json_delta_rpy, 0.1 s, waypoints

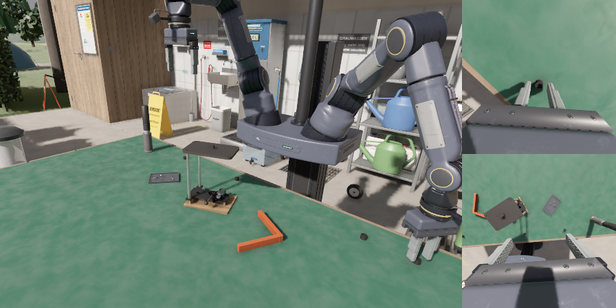R 447 -210 421, -1 0 -100, 0 -100 0, 110. L 320 535 27, 0 -1 -100, 76 -65 0, 34. Base. Camera 1045 529 501, -70 -61 -37, -66 75 3

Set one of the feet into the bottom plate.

{"right": {"position": {"x": 0.0, "y": -0.5, "z": -0.1}, "rotation": {"roll": -0.1, "pitch": 0.0, "yaw": 0.0}}, "left": {"position": {"x": -1.0, "y": -0.4, "z": -11.9}, "rotation": {"roll": 0.1, "pitch": 0.2, "yaw": 0.3}}, "base": {"forward": 0.0, "left": 0.7, "turn_left": 0.0}}
